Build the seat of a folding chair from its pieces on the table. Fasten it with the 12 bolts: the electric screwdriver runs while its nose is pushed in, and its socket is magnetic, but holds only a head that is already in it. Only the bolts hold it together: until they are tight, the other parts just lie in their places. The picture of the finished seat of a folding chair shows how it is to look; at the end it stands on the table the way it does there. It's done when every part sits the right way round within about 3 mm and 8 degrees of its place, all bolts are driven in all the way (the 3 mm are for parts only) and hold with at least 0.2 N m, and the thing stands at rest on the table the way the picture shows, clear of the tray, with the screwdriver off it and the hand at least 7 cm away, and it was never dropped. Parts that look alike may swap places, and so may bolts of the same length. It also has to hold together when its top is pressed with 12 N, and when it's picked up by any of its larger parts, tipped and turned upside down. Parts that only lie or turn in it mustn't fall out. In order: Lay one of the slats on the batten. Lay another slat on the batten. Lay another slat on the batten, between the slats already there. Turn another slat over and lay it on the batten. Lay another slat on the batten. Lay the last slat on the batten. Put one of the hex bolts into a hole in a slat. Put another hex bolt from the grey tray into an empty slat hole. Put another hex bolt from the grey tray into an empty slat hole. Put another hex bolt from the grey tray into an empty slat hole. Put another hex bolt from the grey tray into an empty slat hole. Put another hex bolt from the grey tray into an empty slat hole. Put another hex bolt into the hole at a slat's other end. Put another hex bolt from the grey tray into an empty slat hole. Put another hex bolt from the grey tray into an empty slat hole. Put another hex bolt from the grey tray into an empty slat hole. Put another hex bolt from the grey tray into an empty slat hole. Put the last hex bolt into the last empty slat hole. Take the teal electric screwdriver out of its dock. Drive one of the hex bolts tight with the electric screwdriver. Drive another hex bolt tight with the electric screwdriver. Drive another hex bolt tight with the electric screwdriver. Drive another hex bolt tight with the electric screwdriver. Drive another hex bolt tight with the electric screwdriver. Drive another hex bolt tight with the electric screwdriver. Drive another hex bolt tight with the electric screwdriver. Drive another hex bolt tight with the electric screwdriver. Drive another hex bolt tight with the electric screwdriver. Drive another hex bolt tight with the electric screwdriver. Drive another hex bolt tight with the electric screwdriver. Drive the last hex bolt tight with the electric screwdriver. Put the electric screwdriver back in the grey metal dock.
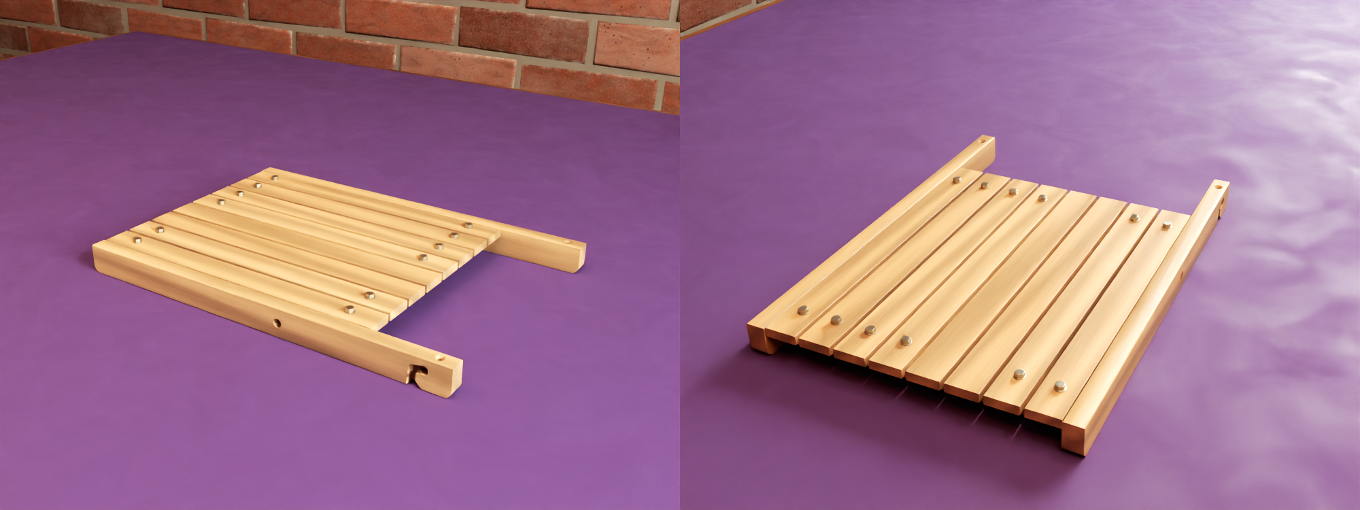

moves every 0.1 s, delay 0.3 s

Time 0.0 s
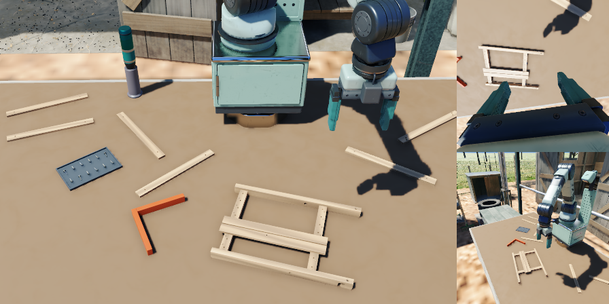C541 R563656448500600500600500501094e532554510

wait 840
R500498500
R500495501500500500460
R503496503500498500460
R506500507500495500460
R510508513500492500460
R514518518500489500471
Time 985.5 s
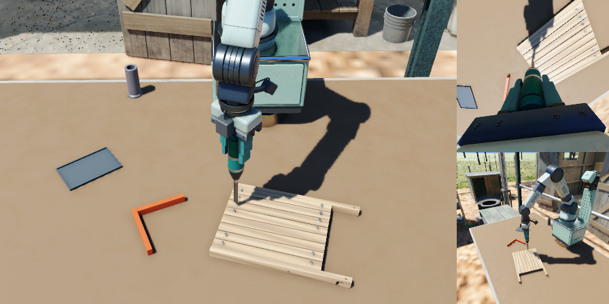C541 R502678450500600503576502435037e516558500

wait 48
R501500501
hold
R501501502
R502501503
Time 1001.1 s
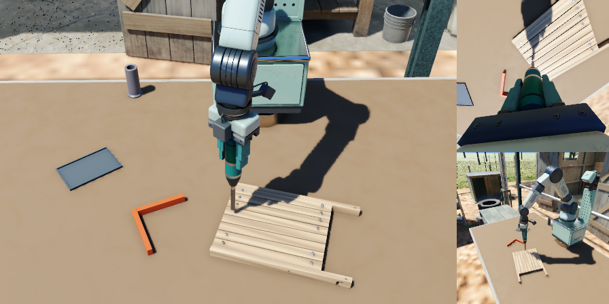C541 R500678445500600500576500435037e515559498

hold
hold
hold
hold
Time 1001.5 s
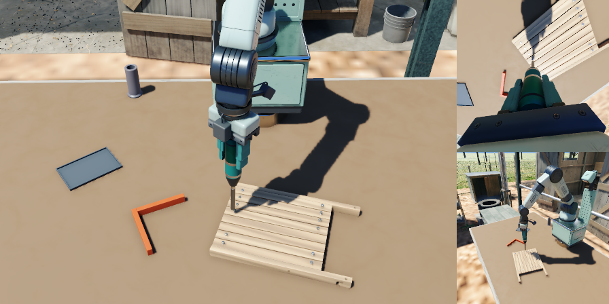C541 R500678445500600500576500435037e515559498

hold
hold
hold
hold
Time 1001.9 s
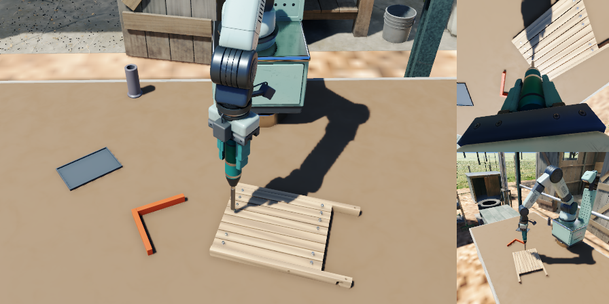C541 R500678445500600500576500435037e515559498

hold
hold
hold
hold
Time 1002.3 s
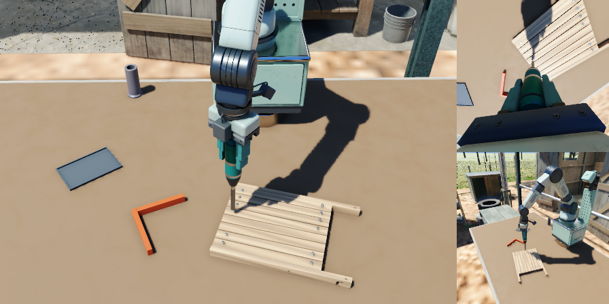C541 R500678445500600500576500435037e515559498

hold
hold
hold
hold
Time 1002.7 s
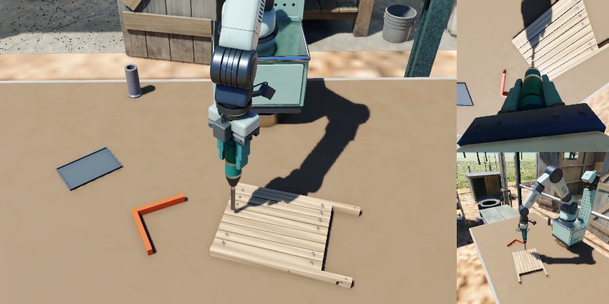C541 R500678445500600500576500435037e515559498

hold
hold
hold
hold
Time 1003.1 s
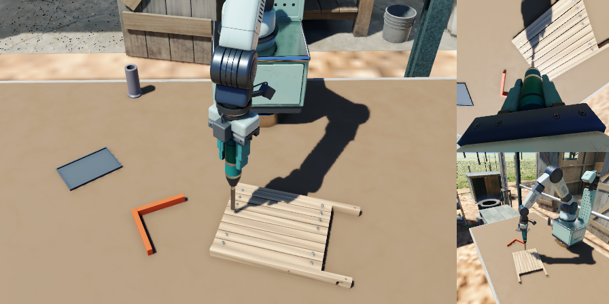C541 R500678445500600500576500435037e515559498

hold
hold
hold
hold
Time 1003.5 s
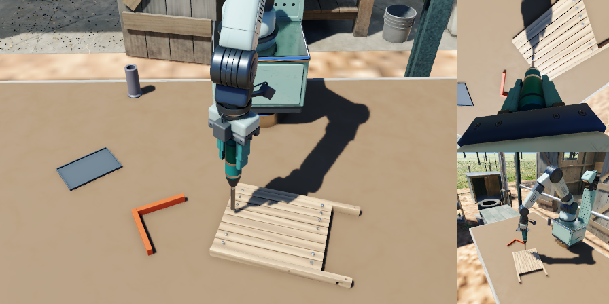C541 R500678445500600500576500435037e515559498

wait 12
R500499500
R501500501
R501501501
R502501502
R502501503
R502501503
R502502502
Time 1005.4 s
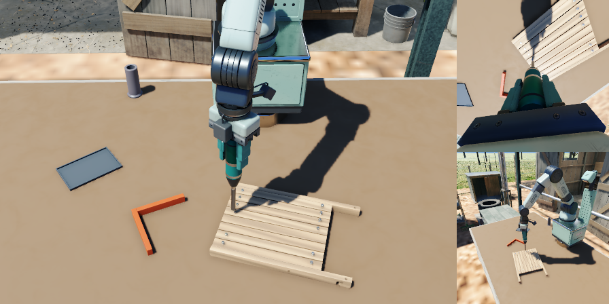C541 R500678446499600500576500435037e515559498

R501502501
R500502501
R500502500
R500502500
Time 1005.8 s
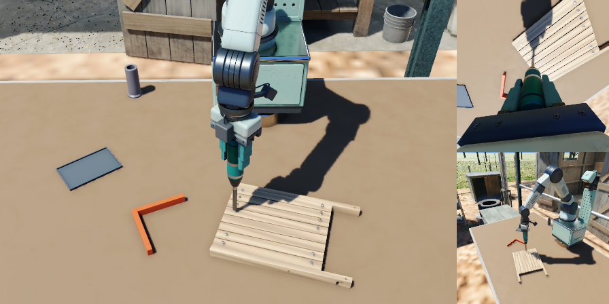C541 R501679447500600500576500436037e515559498

R500503500
hold
R500503500
R500504500
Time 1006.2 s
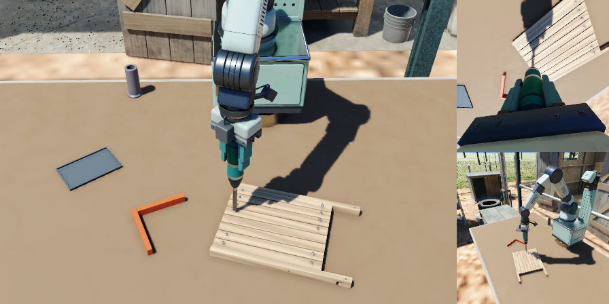C541 R501680447499600500576501436037e516559498

R500504500
R499504501
R499504501
R500504501
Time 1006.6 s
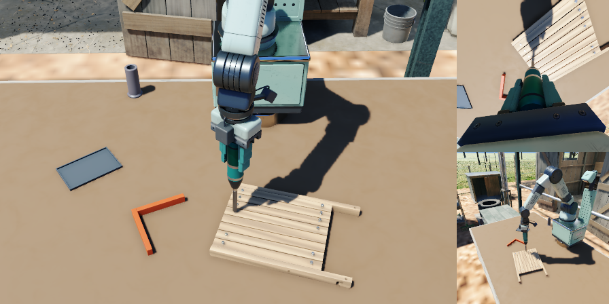C541 R501681447500600500576500436037e515560497

R500504501500500500500
hold
hold
R500503500
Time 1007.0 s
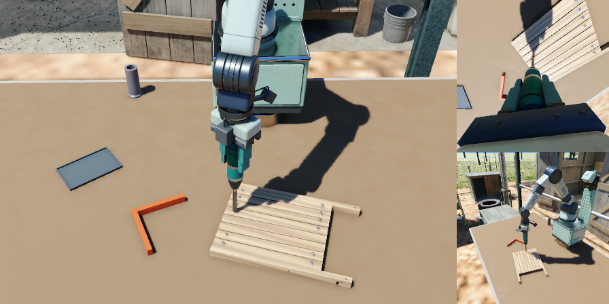C541 R501681447500600500577500436037e515560497

hold
hold
R499504501
hold
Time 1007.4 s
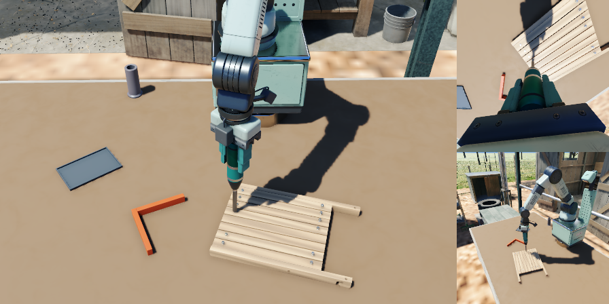C541 R501682447500600500577500436037e515560497

R500504501
hold
hold
hold
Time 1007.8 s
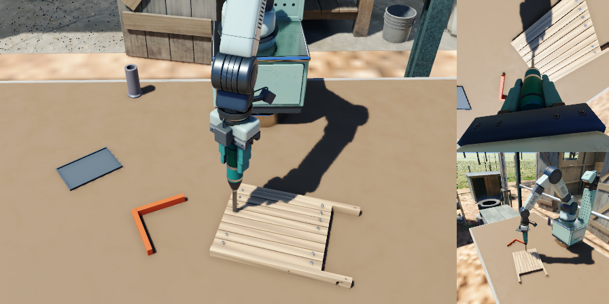C541 R501682447500600500576500436037e515560497

R500504501
hold
hold
hold
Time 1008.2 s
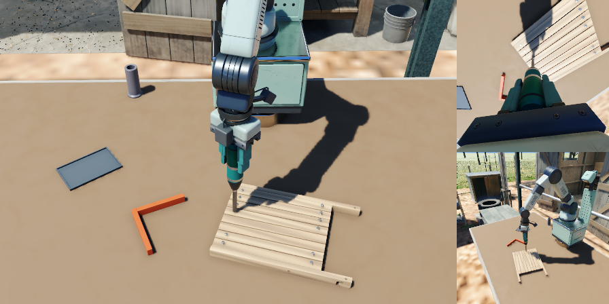C541 R501682447500600500577500436037e515560497

hold
hold
R500504500
hold
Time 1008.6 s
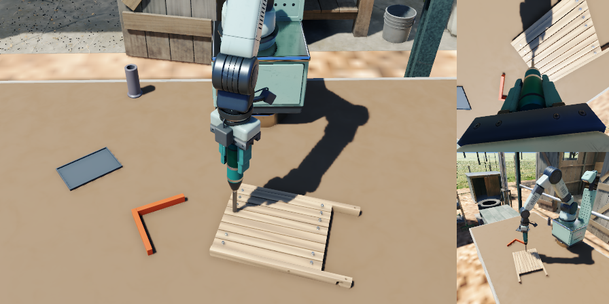C541 R501682447500600500577500436037e515560497

R500504501
hold
R500504501
hold
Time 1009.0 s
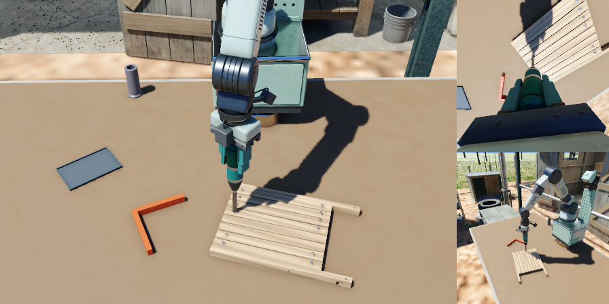C541 R501682447500600500577500436037e515560496

R500504501
hold
R500505500
hold
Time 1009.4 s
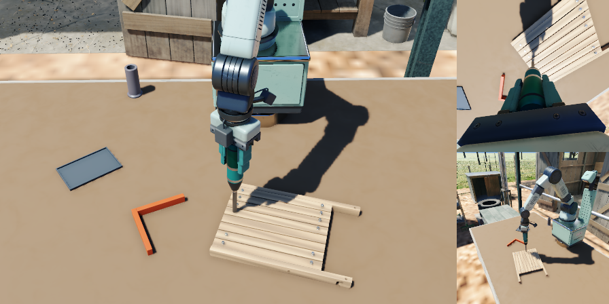C541 R501682447500600500576500436037e515560496

hold
R500505501
hold
hold
